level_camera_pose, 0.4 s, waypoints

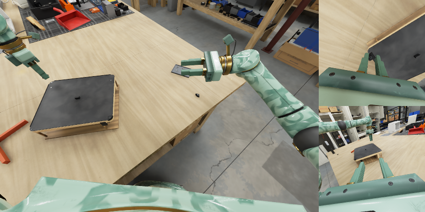R 93 307 372, -99 15 8, 8 -1 100, 42. L -519 387 419, 9 99 -7, 81 -11 -57, 20. Base. Camera 1278, 0 84 55, 100 0 0
R523577343401515508508499600042 L370597355509599493581489443020 B500500500

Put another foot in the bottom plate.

L370597355508599493582490443018
